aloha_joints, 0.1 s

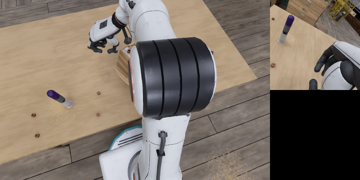R joints 12 28 93 -114 -73 95, 651 27 238, 1 4 -100, 33 94 4, 11, tips 25 43 155, 25 89 156, 9 62 106, -14 57 93, -30 56 85. Torso joints 547. Base. Camera 196 32 838, 32 -13 -94, -32 -95 3
[0.202, 0.489, 1.618, -1.998, -1.274, 1.656, 0.08, 0.025, 0.043, 0.155, 0.025, 0.089, 0.156, 0.009, 0.062, 0.106, -0.014, 0.057, 0.093, -0.030, 0.056, 0.085, 0.547, 0.000, 0.000, 0.000]

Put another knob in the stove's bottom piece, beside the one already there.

[0.202, 0.489, 1.617, -2.001, -1.273, 1.657, 0.08, 0.025, 0.043, 0.155, 0.025, 0.089, 0.156, 0.009, 0.062, 0.105, -0.014, 0.057, 0.094, -0.030, 0.056, 0.084, 0.547, 0.000, 0.054, 0.000]
